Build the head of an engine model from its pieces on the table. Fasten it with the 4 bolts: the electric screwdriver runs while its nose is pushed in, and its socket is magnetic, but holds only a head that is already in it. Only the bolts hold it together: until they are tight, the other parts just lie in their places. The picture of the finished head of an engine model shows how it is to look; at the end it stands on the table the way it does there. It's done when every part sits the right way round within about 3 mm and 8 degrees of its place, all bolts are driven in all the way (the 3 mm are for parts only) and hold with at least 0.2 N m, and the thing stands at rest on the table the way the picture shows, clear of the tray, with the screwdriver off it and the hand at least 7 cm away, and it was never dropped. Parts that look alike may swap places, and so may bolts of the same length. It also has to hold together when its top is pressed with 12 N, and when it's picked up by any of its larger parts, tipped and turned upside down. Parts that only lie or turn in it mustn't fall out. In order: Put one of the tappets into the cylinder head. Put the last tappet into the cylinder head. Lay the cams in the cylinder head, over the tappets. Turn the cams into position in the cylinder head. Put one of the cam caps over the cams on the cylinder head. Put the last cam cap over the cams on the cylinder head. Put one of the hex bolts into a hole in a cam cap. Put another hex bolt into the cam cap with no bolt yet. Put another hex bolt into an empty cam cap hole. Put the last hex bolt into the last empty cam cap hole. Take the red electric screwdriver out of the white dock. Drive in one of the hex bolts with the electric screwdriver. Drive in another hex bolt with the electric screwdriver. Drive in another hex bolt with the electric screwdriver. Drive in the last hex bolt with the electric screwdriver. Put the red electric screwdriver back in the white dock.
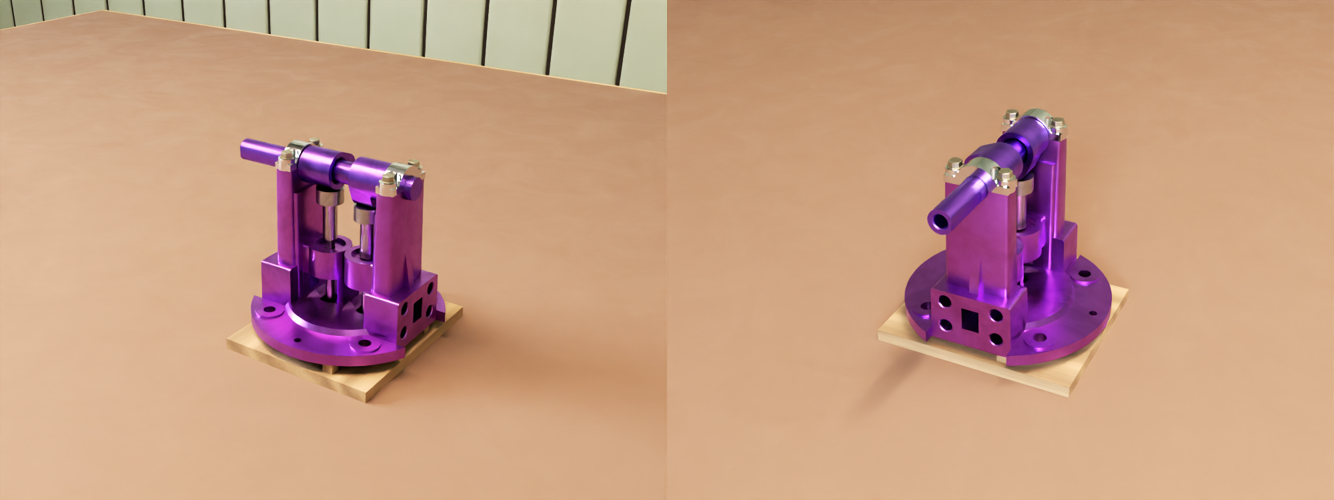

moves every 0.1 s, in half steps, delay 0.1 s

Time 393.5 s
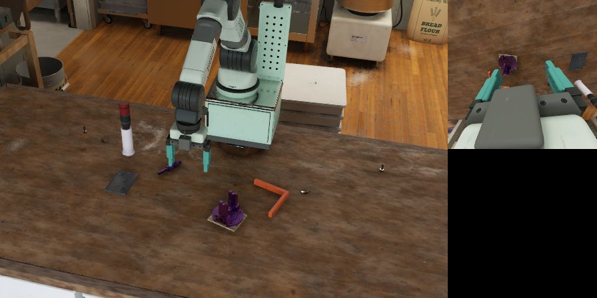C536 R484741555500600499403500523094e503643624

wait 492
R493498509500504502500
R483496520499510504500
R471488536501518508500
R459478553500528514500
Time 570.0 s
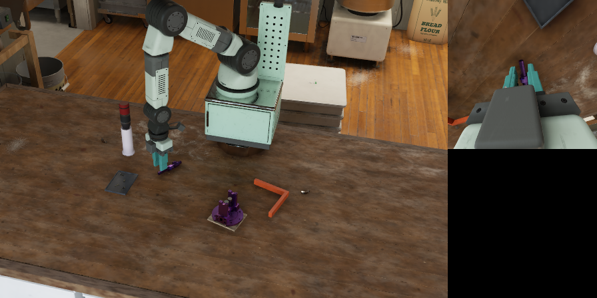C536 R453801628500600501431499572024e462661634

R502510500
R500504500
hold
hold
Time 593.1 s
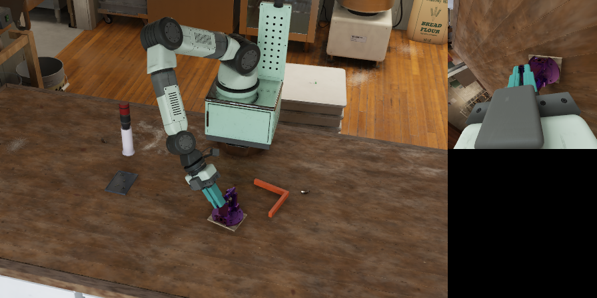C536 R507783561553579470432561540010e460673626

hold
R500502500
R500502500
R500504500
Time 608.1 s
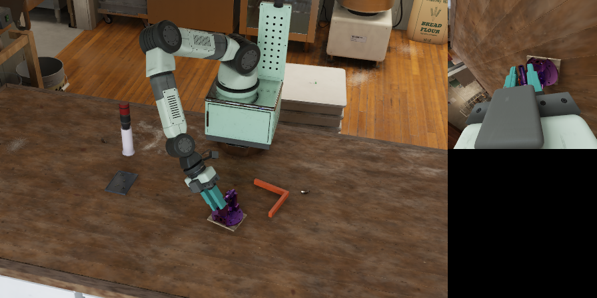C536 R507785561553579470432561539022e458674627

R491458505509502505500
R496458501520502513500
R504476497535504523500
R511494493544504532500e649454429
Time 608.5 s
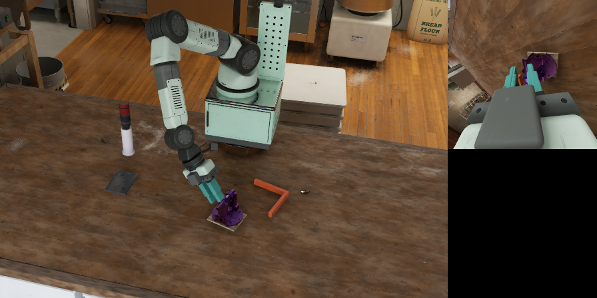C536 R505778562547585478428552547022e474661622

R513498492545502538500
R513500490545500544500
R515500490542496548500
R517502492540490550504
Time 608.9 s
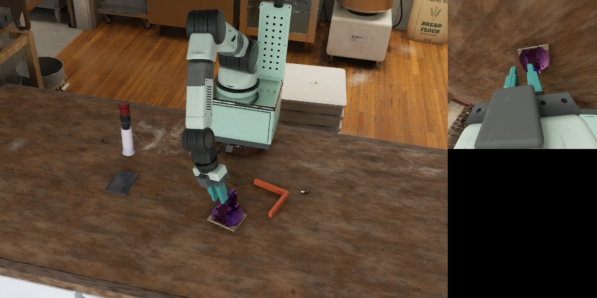C536 R508777560521598507420513558022e505660609

R513504492536488551500
R511504491533488553500
R513504492531488555500
R513506492527488556497
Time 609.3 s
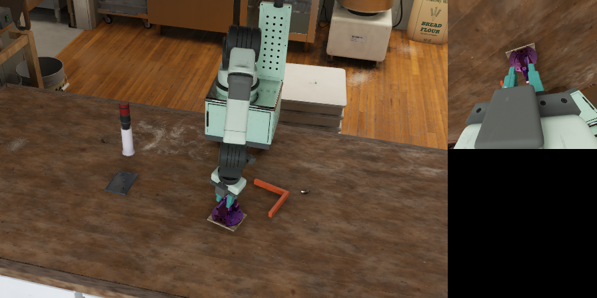C536 R511777558484594531419469549026e528671601

R511508493525486558500
R511508495521486557500
R510508497517488555500
R504510499513488550500
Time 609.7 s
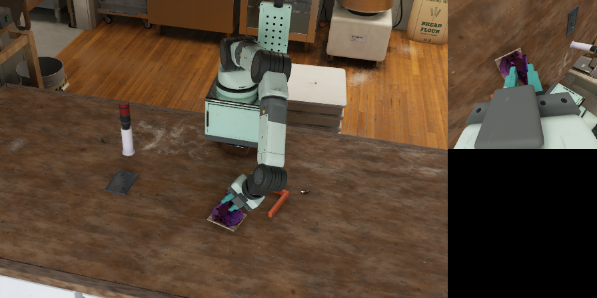C536 R514778557445573542436432534023e547689597

R494514503511490542500
R487518508510492532500
R478520511506496519500
R478518511
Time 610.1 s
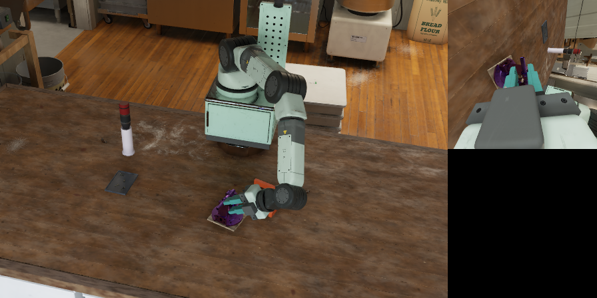C536 R512781558426552542455414525023e554702597

R485512508
R493506505
hold
hold
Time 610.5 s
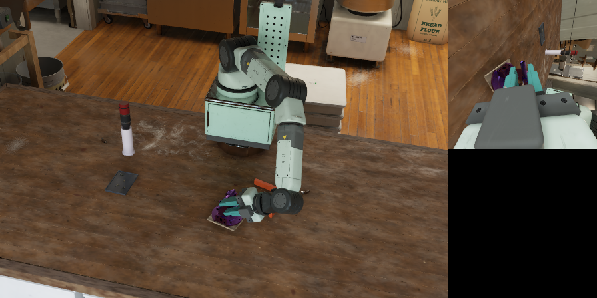C536 R510784559425550542456414525023e553702597

hold
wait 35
R496502501
R489506507
R485506508
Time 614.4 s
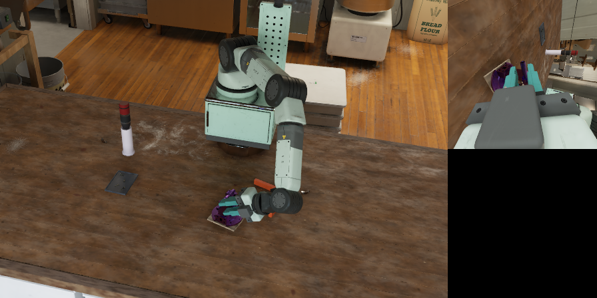C536 R509784560425550542456414525023e553701597

R485506508
R489506507
R493504505
R496502501
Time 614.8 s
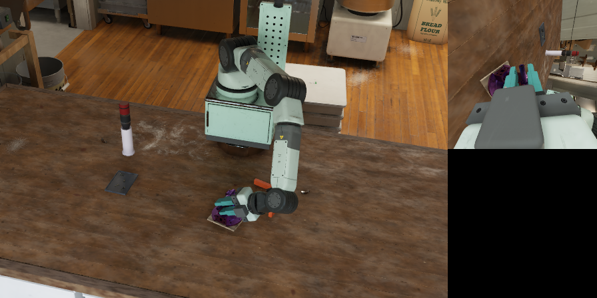C536 R506785561425550542456414525023e553701597

hold
R500500500
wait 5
R500500500500500500477
hold
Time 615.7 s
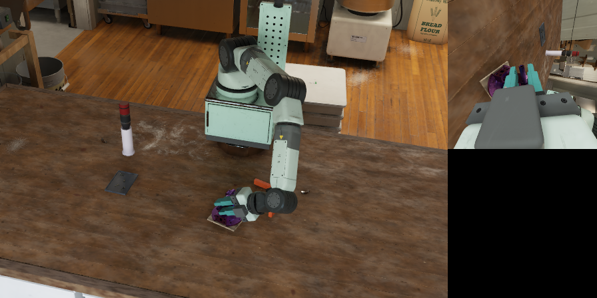C536 R506785561425551542456414525023e553701597

hold
hold
hold
hold
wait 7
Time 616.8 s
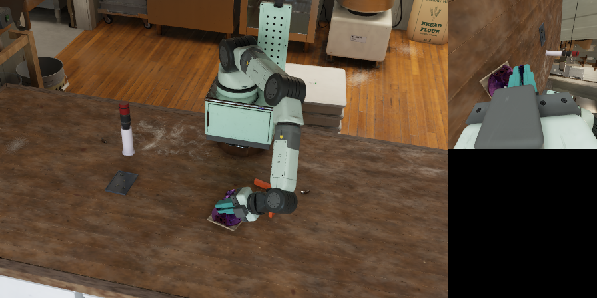C536 R506785561425551542456414525010e553701597

hold
hold
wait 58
R500500500498500498500
R500502500495500491500
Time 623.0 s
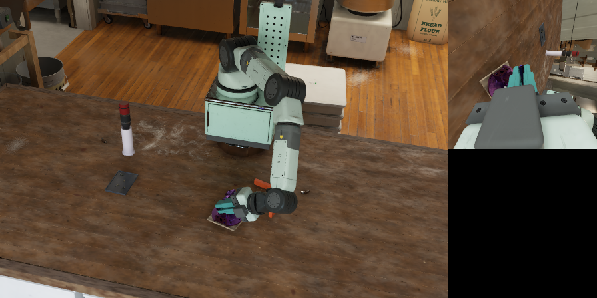C536 R506785561425551542456414525010e553700597

R500504500492500485500
R500506500489500480500
R500506500487500478500
R500508500485500476500
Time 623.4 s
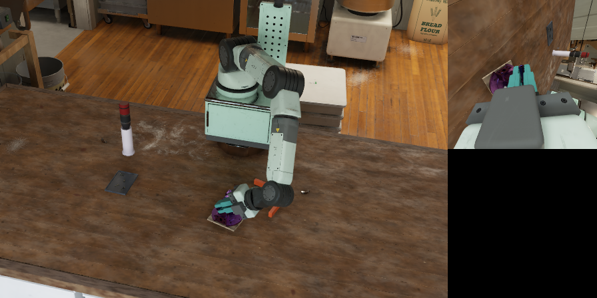C536 R506786561433563538445423531010e550692598

R500508500485500476500
R502508500483500474500
R502508500483500474500
R502508500484500472500
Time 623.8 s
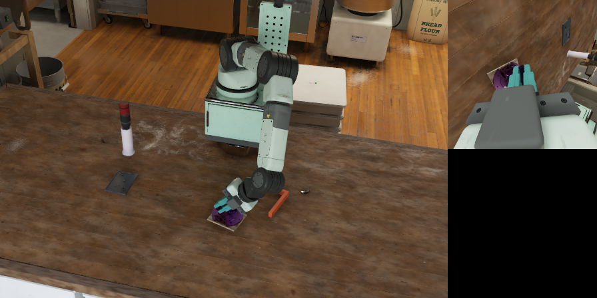C536 R506786561446578530432438539010e544681599

R502508500482500469500
R502508500480500469500
R502508500482500469500
R502508500482500467500
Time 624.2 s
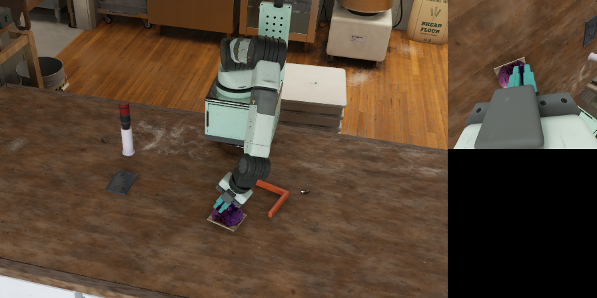C536 R506786561464591519421459545010e534670602

R502508500480502467500
R502508500480502467500
R502506500480500467500
R502506500480500469500
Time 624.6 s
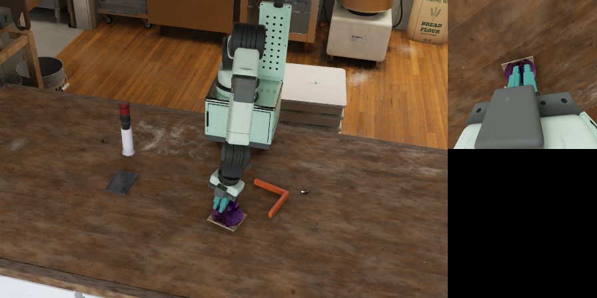C536 R506787561487599506414486550010e519663605

R500506500480500467500
R500506500482500467500
R500504500482500469500
R500504500482500469500
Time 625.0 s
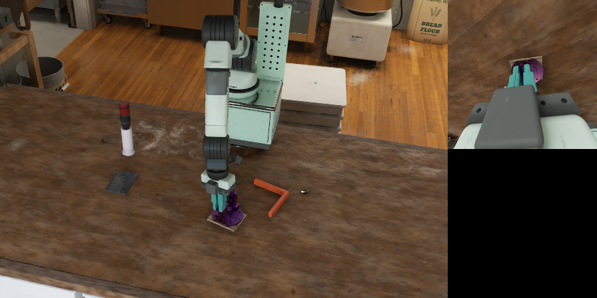C536 R507787561511599492414513550010e499660610

R500504502482500469500
R498504502482500471500
R498504502483498474500
R498504502483498474500
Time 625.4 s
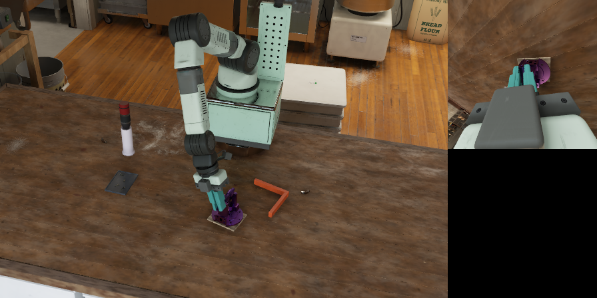C536 R507786561532592480420538547010e476665617

R498504502485500474500
R496502501485500476500
R496502503485498476500
R496502501487498478500
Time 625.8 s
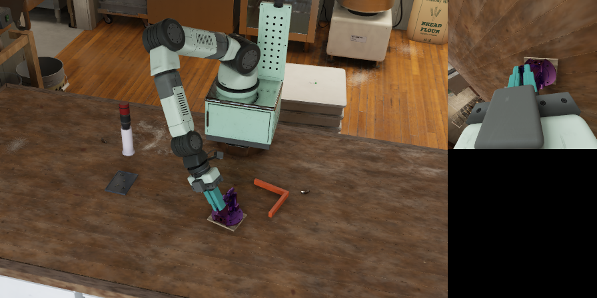C536 R507786561549582470430558541010e457676627

R498502502489498480500
R498502502488500482500
R496502501490500487500
hold
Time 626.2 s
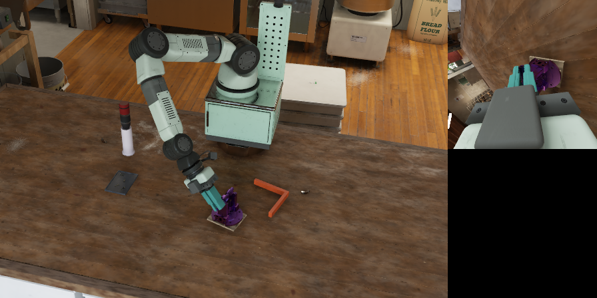C536 R507786561559572463438570537010e446687635

hold
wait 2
Re504496497
hold
hold
